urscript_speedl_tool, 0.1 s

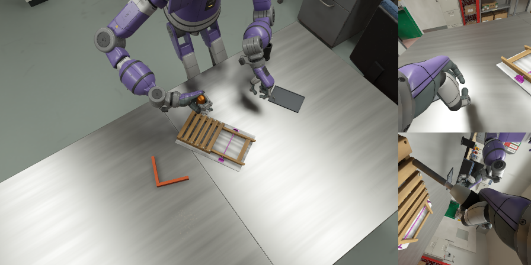R 21 947 563, 73 25 -64, 67 -7 74, 0, tips 36 65 102, 20 37 70, 6 35 69, -9 32 63. L 227 1030 697, -22 94 -27, -83 -3 56, 4, tips 17 -33 106, 18 -61 108, 6 -43 74, -10 -40 66. Base. Camera 1100, -3 89 45, 100 3 0

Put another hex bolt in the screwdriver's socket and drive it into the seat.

speedl(in_tool([0.000, -0.023, 0.039, -0.03, 0.26, 0.16]), a=5) # right
rq_move(255) # right
set_thumb([0.000, 0.000, 0.000]) # right
set_index([0.000, 0.000, 0.000]) # right
set_middle([0.000, 0.000, 0.000]) # right
set_ring([0.000, 0.000, 0.000]) # right
speedl(in_tool([-0.167, -0.135, 0.000, 0.27, -0.66, -0.55]), a=5) # left
rq_move(244) # left
set_thumb([0.000, 0.000, 0.000]) # left
set_index([0.000, 0.000, 0.000]) # left
set_middle([0.000, 0.000, 0.000]) # left
set_ring([0.000, 0.000, 0.000]) # left
set_base([0.000, 0.000, 0.00])
